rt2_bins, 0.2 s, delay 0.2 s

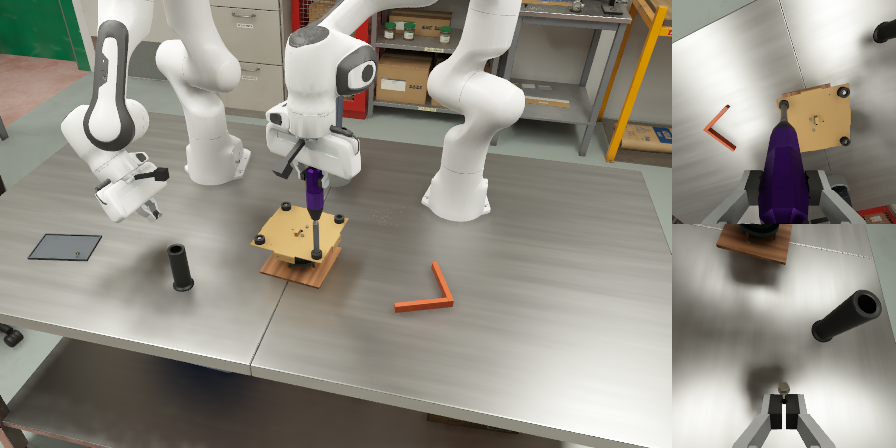R 431 -337 871, 12 61 -78, 99 1 17, 3. L 465 70 1062, 0 1 -100, -35 -94 -1, 34. Camera 1357 329 1653, -77 -19 -61, -24 97 1

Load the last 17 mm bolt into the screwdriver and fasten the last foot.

0 121 161 134 172 136 120 255 128 129 128 128 128 128 255
